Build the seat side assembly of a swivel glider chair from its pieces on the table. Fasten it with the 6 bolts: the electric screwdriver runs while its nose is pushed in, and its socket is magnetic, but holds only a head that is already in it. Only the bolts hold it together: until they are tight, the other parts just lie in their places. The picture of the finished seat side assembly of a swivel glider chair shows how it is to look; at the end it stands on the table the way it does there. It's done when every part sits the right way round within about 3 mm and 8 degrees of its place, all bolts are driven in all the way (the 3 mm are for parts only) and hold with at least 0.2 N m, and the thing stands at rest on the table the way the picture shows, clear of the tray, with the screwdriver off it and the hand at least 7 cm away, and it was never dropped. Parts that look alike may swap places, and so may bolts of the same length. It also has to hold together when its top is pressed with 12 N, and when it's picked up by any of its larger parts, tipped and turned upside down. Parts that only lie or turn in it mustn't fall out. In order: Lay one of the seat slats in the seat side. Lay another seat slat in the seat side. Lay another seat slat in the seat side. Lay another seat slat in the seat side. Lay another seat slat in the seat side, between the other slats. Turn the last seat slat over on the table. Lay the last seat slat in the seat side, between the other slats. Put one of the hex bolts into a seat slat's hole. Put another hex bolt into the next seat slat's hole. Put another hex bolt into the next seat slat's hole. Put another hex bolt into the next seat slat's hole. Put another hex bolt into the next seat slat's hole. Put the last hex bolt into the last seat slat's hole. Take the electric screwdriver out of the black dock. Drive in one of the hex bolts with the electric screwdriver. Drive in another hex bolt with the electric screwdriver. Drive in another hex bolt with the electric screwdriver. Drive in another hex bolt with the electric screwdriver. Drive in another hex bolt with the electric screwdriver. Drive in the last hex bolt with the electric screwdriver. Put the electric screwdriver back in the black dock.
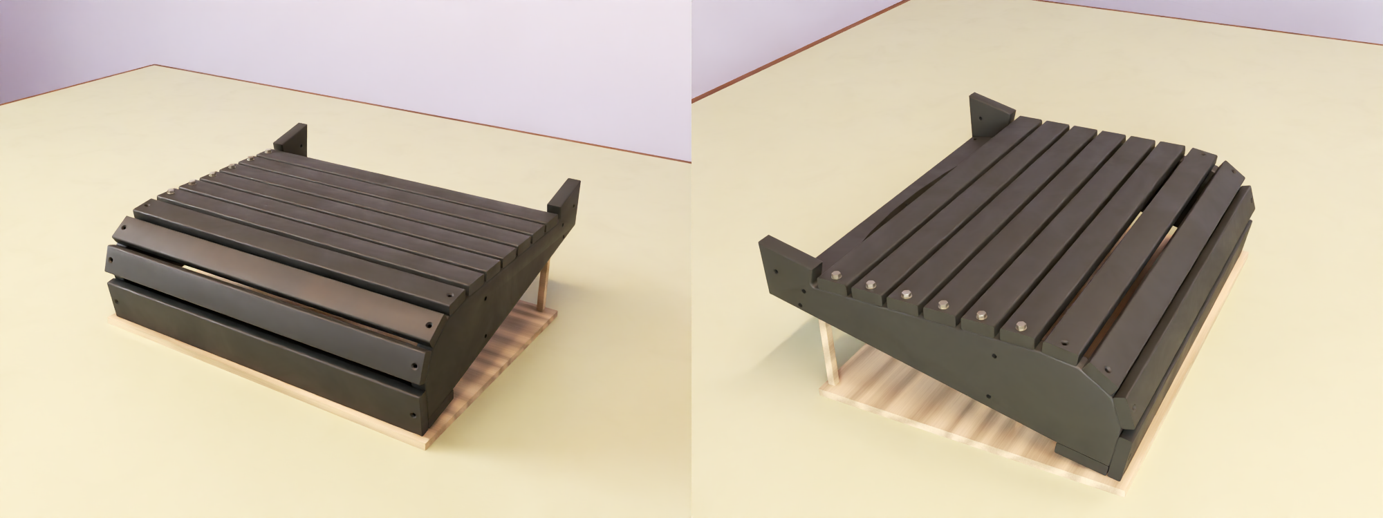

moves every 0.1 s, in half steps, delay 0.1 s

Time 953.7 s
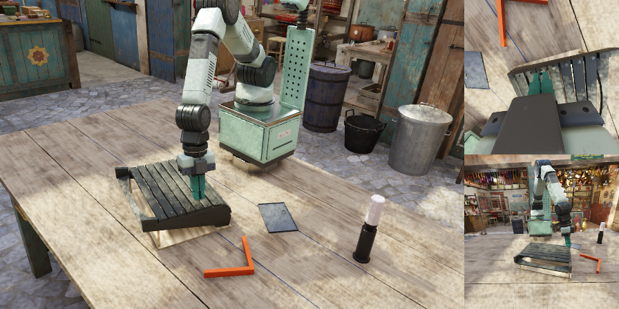C527 R483646461507598483408500460006e492524520

R500510502
R500510502
R500508500
hold
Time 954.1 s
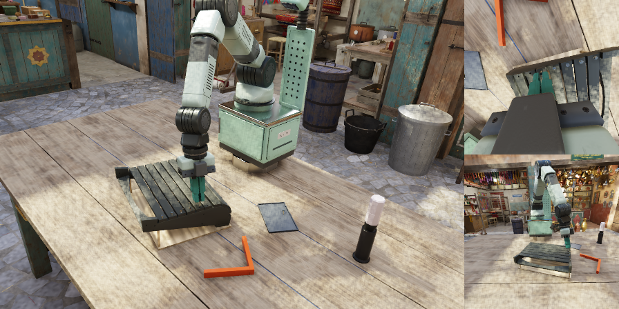C527 R483648461507598483408500460006e491525519

hold
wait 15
R500502502
R500504502
R500506500
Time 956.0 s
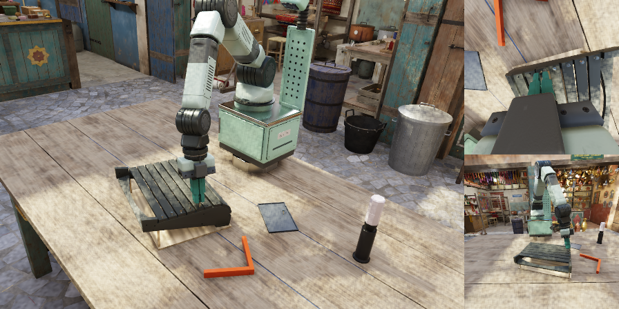C527 R483648461507598483408500460006e491525519

hold
R500502500
R500502500
R500504500
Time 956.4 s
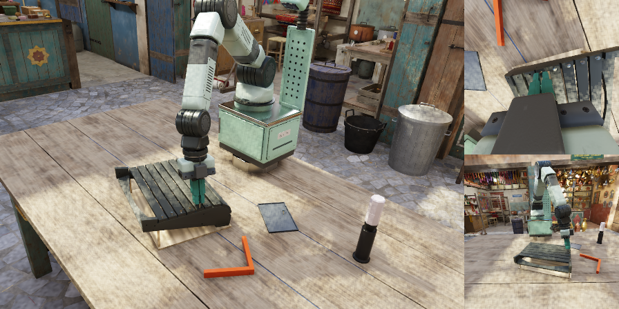C527 R483649461507598483408500460006e491526519

R498504500
hold
R498502500
R500504500
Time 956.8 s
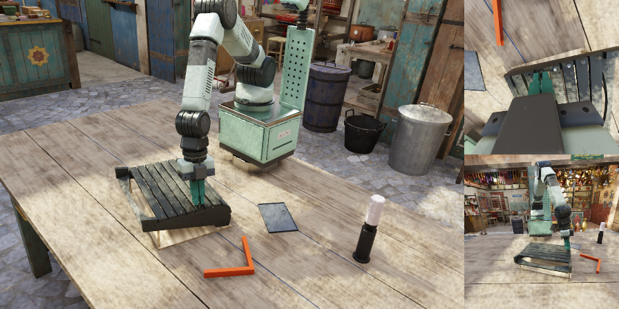C527 R483650461507598483408500460006e490526518

R500504502
R502504502
R502504500
hold
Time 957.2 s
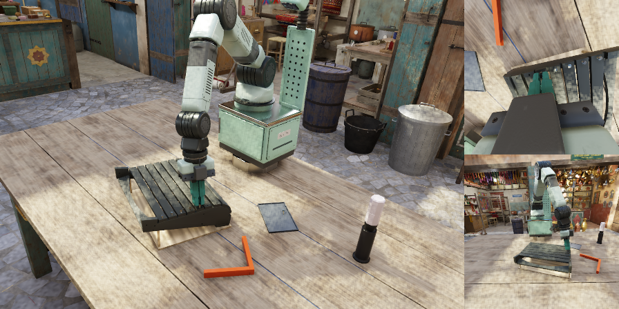C527 R483651461508598483408500460006e490527518

R500502498
R498504498
R498504500
hold
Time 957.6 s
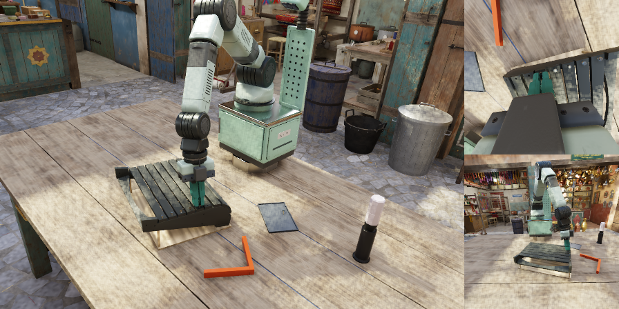C527 R483651461507598483408500460006e490527518

R502502502
hold
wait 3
Re482504507
hold
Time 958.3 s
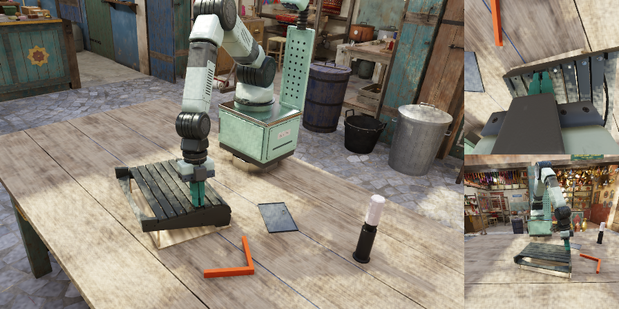C527 R483651461507598483408499460006e490527518

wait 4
R502504502
hold
hold
R502502502
hold
hold
R502504502
hold
hold
R500502500
hold
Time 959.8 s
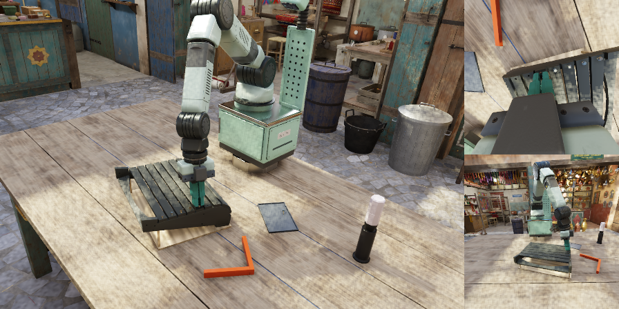C527 R483651461507598482408499460006e488528519

hold
R500504500
R498504500
R498502498
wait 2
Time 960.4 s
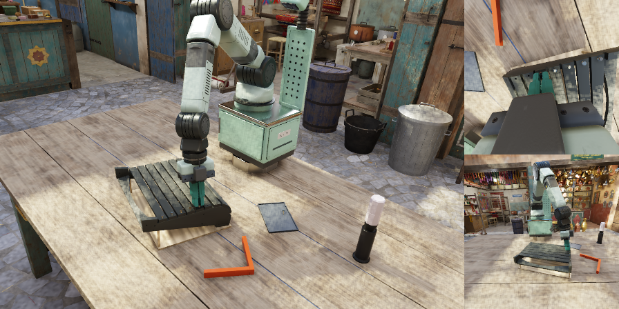C527 R483651461508598483409500460006e488528519

R500502500
hold
hold
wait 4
Re484504507
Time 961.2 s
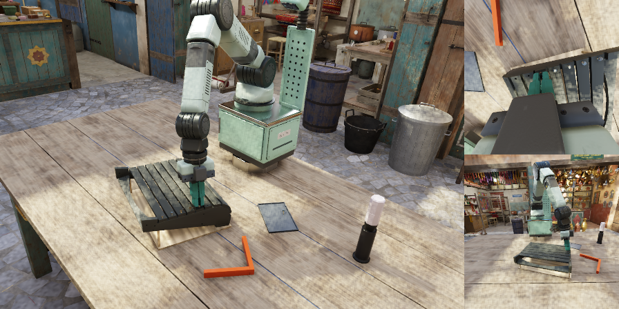C527 R483651461507598483408500460006e488528519

hold
hold
hold
hold
R500502500500506498500
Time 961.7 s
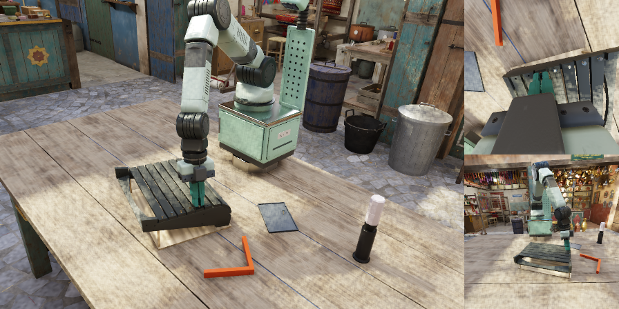C527 R483651461507598483409500460006e486528520

R500502500500520498500
R502502500500532500500
R502502500500538502500
R502502500500540500500
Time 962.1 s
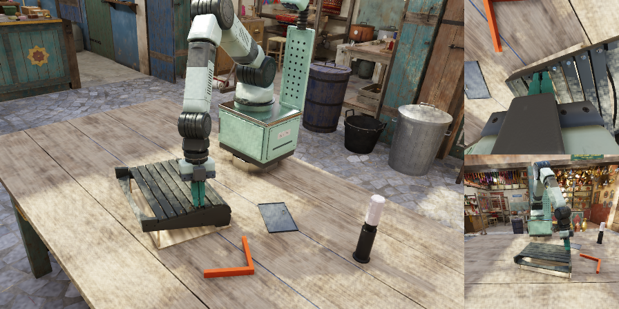C527 R483651461505598482403500475006e488527519

R504502500500540500500
R502502500500540500500
R504502500500540500500
R502502500500538500500
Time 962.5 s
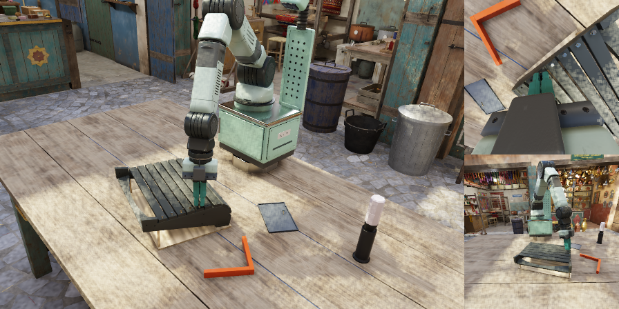C527 R484651461499598481400500505006e496526516

R504502500500538500500
R502502500500540498500
R502502498500540498500
R502502498500538500500
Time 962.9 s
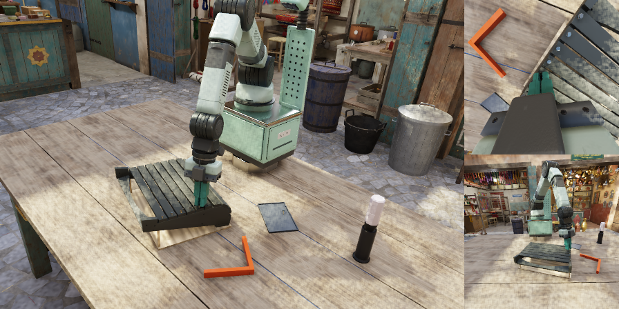C527 R485651461494598482406501534006e503525514

R502502498500538500500
R502504498500540500500
R502502498500540500500
R502502498500540500500
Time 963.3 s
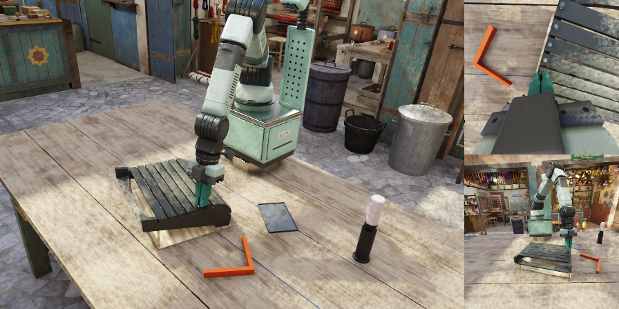C527 R485651461489598484419500559006e511525511

R502502498500540500500
R502502498500538500500
R502502496500538500500
R500502496500538500500
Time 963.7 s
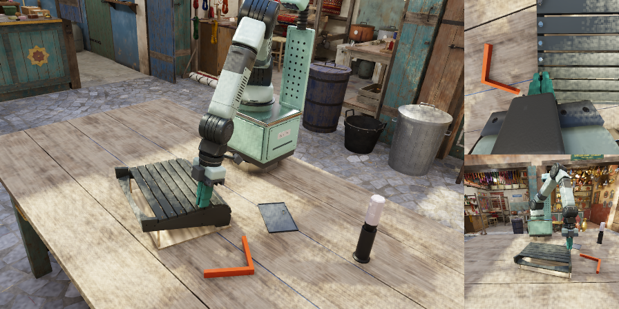C527 R486651460485598488440500580006e520527508

R500502496500540500500
R500502496500534500500
R500502498500520500500
hold
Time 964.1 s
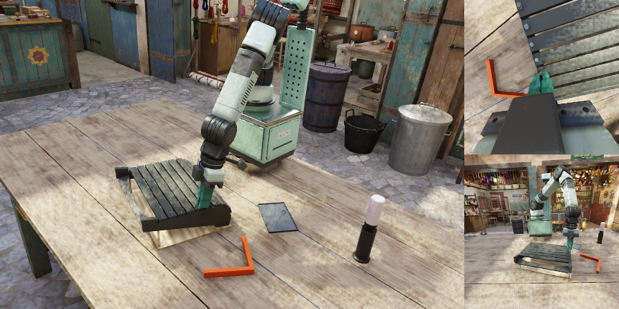C527 R486651460483598493462500593006e527530506

hold
hold
Re488498501
hold
hold
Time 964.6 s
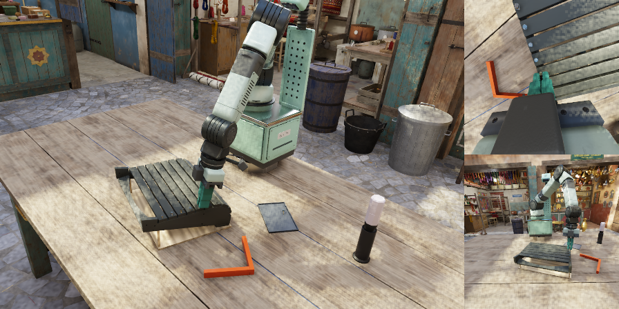C527 R486651460482598493464500593006e527530506

hold
R498500500
R498498500
hold
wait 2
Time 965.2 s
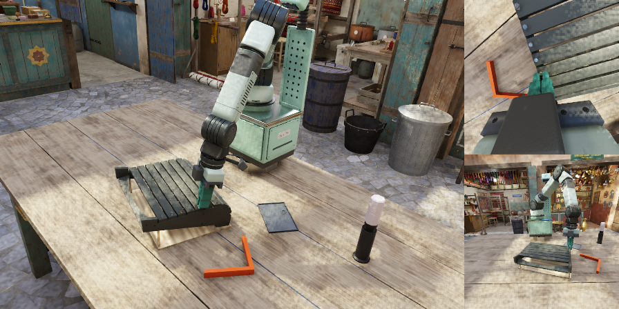C527 R486651460483598493463500593006e526530506

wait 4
R498498500500500502506
hold
hold
hold
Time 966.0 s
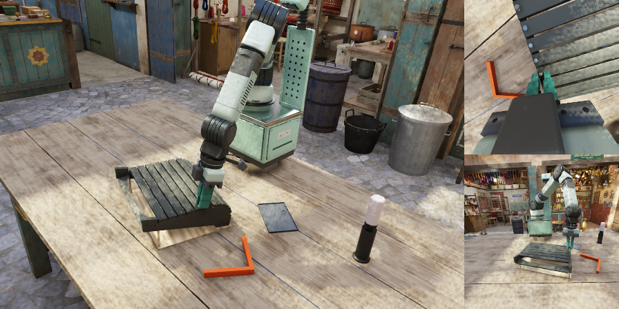C527 R486651460482598493463500593012e526530506

hold
hold
hold
hold
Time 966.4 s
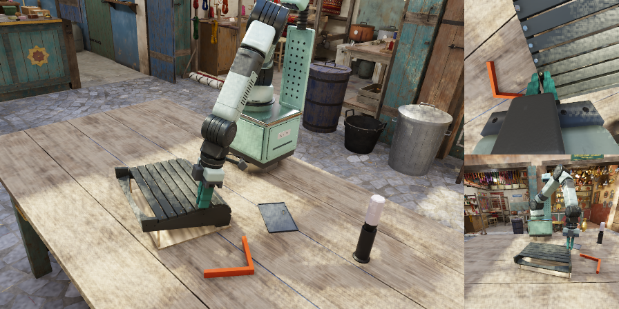C527 R486651460482598493463500593012e526530506

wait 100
R502494500500498500516
R506480502500492500500
R512472503500480498500
R520474507502464498500
R529480512502446498500
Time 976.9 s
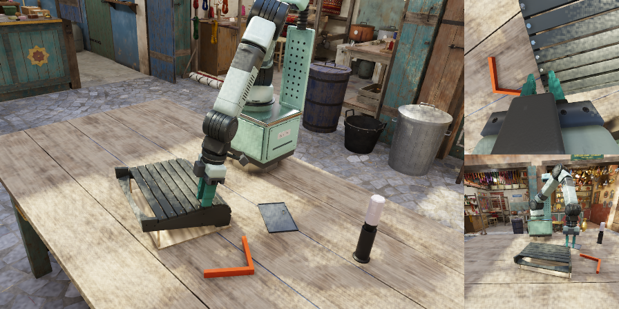C527 R488647460483598492456500590028e526526508

R539480514502430498500
R543480516502424498500
R547482516504420498500
R547486516504420498500
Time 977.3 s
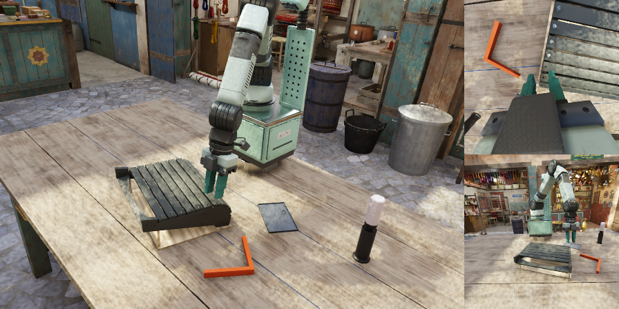C527 R495643463490599486419500559028e520519515

R547488518504420498500
R545490520504420498500
R543494520504420500500
R545496520504418500500
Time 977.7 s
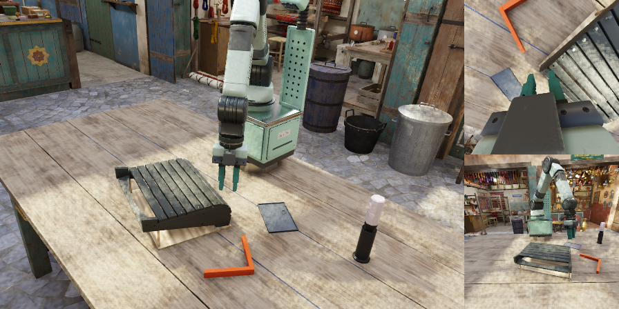C527 R505640467499599486400500503028e513515521

R547498520504418502500
R545498520504418502500
R543498522504420502500
R541500524504420502500
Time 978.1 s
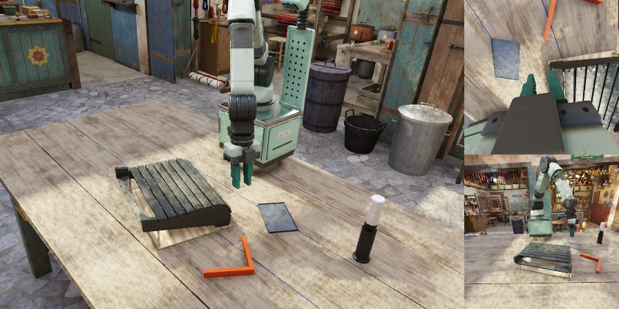C527 R515639471506599491418499443028e508514523

R543502522502420502500
R545504522502418502500
R543502520502420504500
R541504520500420504500
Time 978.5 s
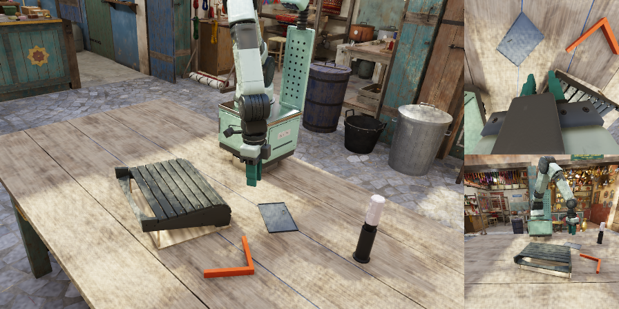C527 R525640476508600497465500406028e506515523

R541510520500420504500
R539518518500422504500
R541526518500422502500e517516477
R539538518498424502500
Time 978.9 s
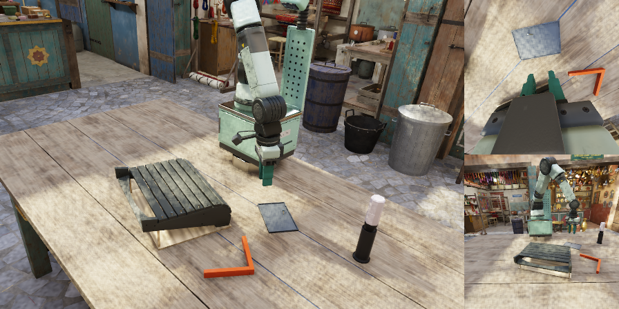C527 R533642480505600501525500403028e507517520

R535548516498430502500
R535556516498432502500
R533560516496436502500
R533560516496438502500
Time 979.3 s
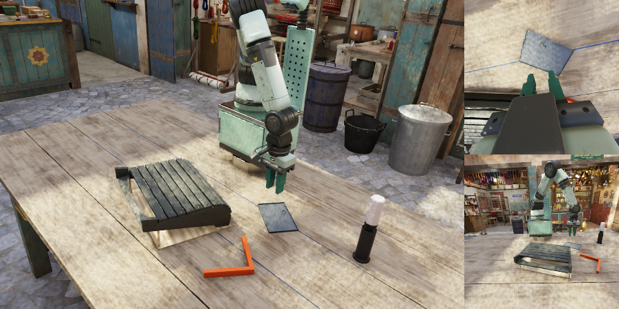C527 R542652483502600502572500431028e512523513

R535560516498438502500
R531556514498444500500
R527550511498452500500
R518540507498464500500
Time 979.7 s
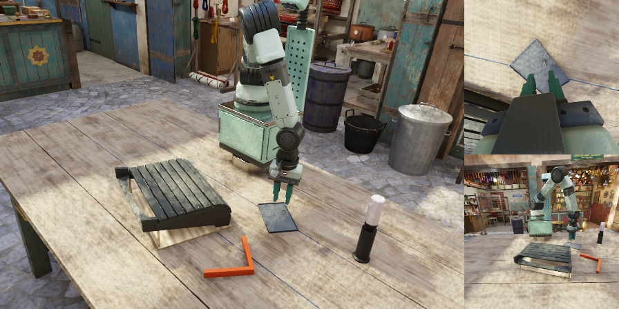C527 R549665487500600501595500470028e522531505

R508530502498482500500
R504522500498492500500
R502510500
hold
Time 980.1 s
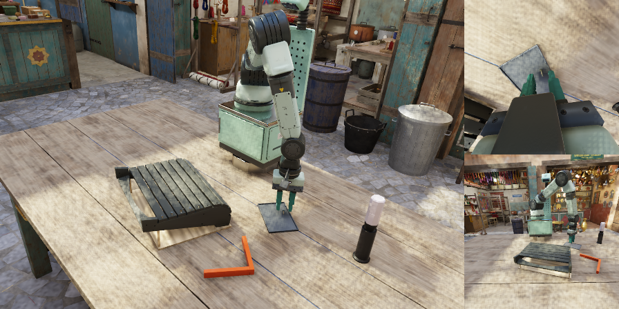C527 R552672488500600500599500487028e528536502

hold
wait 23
R500500500500500500481
R500504500
R500508500
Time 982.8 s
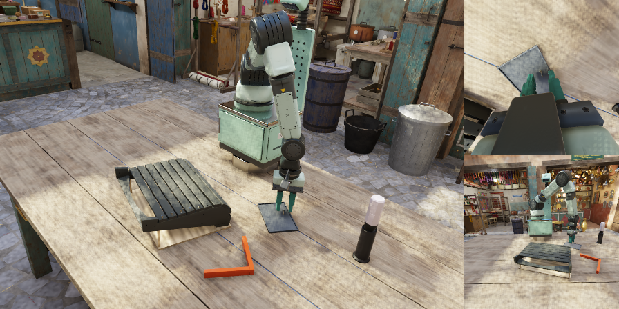C527 R552672488500600499599500487028e529536502

R500510500
R500510500500498500500
R500510498
R500508498
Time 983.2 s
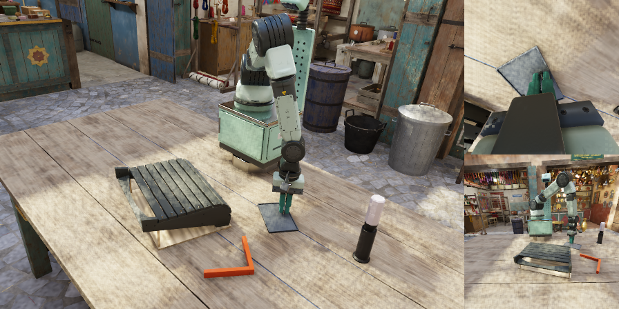C527 R552674488500600500599500488008e530538501

R500508500
R500506500
R500506500
R500504500
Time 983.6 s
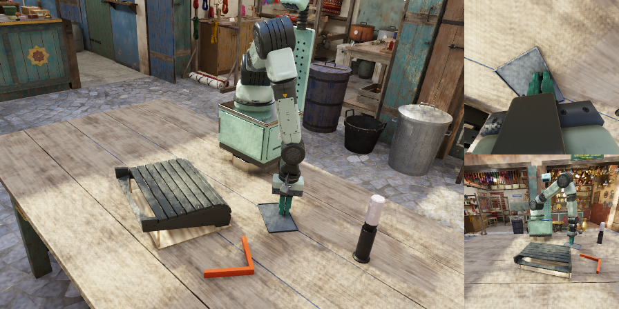C527 R552676488500600499599500488008e531539500

R500504500
R500500500
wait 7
R500500500500500500503
R500500500500500500503
R500500500500500500503
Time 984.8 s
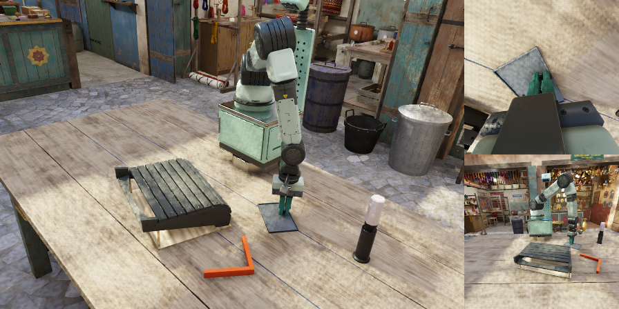C527 R552676488500600499599500488008e531540500

R502500500500500500496
hold
hold
hold
R500500500500500500497
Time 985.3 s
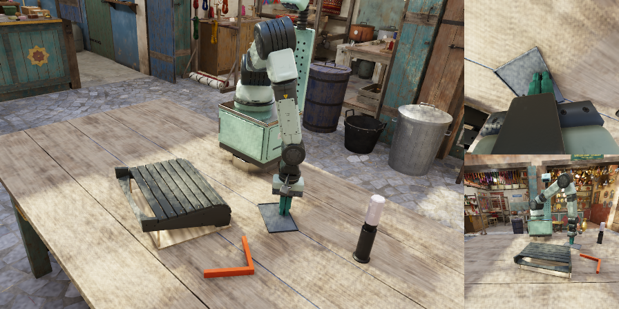C527 R552676488500600500599500488006e531540500

hold
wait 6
R500498500
R500488500500506500500
R498480500500512500500
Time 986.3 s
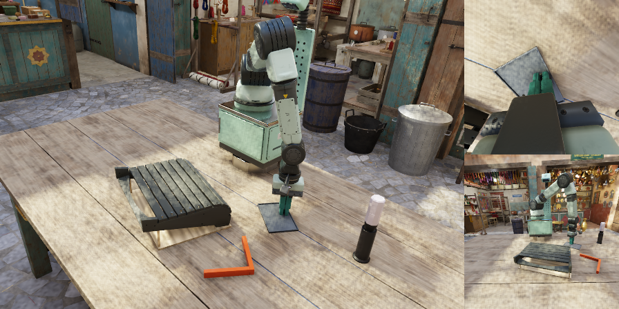C527 R552676488500600500599500488006e531539500

R496486500500528500500
R494494502500544500500
R490500505500560500500
R488500507500570500500
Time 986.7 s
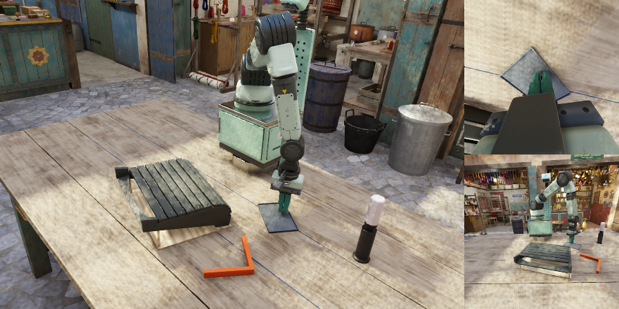C527 R551673488500600500593500463006e531537502

R488500507500576500500
R490500505500576500500
R488500505500572500500
R488500507500572500500
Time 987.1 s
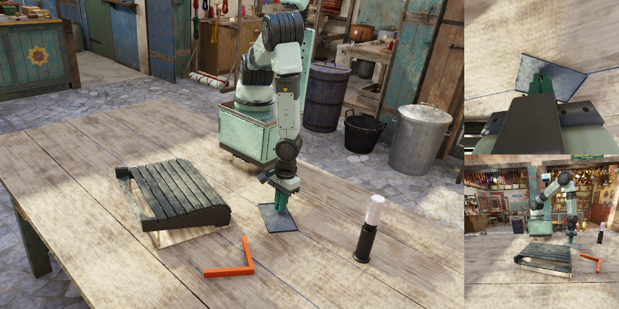C527 R548674489500600500559500419006e536535503

R488500507500572500500
R488500505500570500500
R492500502500558500500
R494500502500544500500
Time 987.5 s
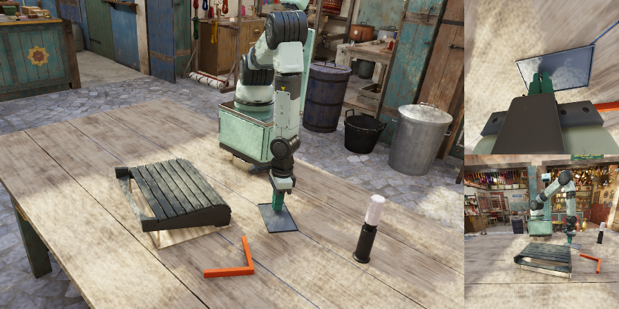C527 R545673490500600500510500400006e539534504

R496506502500530500500
R496512500500516500500
R498514500500506500500
R500508500
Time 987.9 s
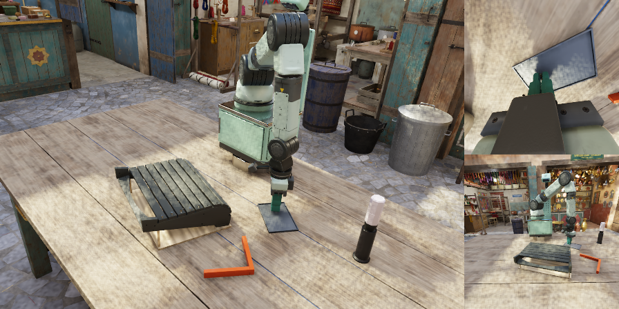C527 R545675491500600500490500401006e540535503

R500504500
R500504500500500500508
hold
hold
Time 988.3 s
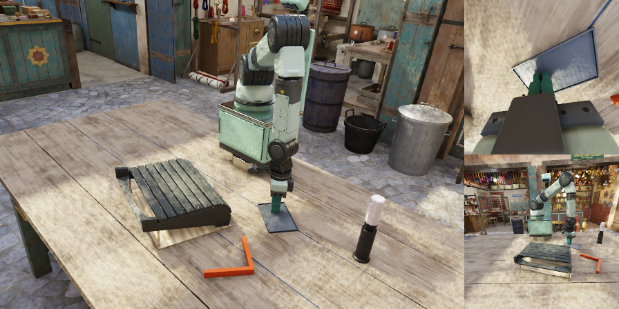C527 R545676491500600500490500401008e541537502

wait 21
R500498500500500500514
R500484500500500504500
R500470500501500512500
R498466500503500528500
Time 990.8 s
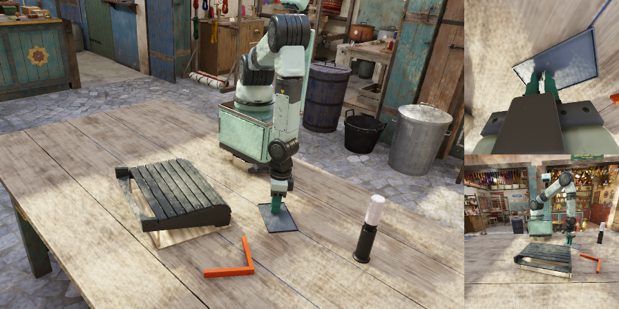C527 R545675491499600500490500401022e541536503

R498468500506500546500
R500472500507500564500
R500476502508500578500
R500482502506500582500
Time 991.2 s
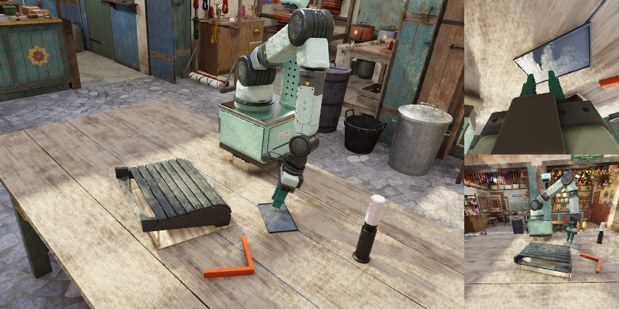C527 R544668491467594504490501401028e560534510

R504484502506500584500
R504488502506500578500e601616525
R506496502508500568500
R504510500505500554500
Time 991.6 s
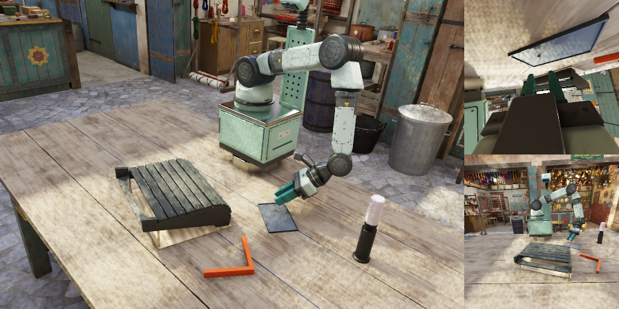C527 R545664491421561509489500401028e586553516

R502520500504498538500
R500524500503498520500
R498522498500500508500
R498514500
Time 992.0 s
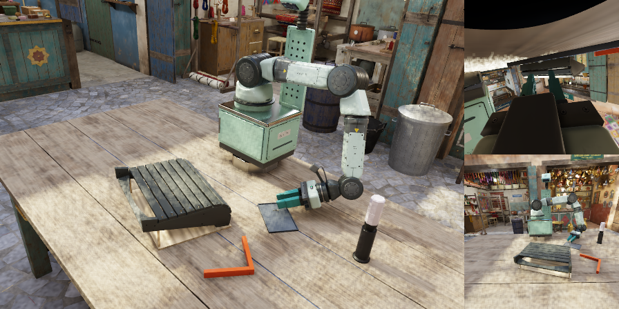C527 R546668491407535510490500401028e593573517

R500504500
hold
hold
hold
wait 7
